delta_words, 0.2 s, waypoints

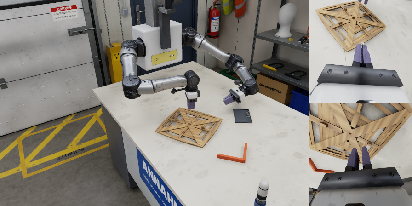R 164 776 1270, 0 100 0, -5 0 100, 12. L 381 793 1326, -90 39 -21, -23 -1 97, 2. Base. Camera 896, -3 51 86, 100 6 0

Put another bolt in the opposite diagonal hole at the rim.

R right 122 up 29 away 43 tipaway 0 L right 0 close 1
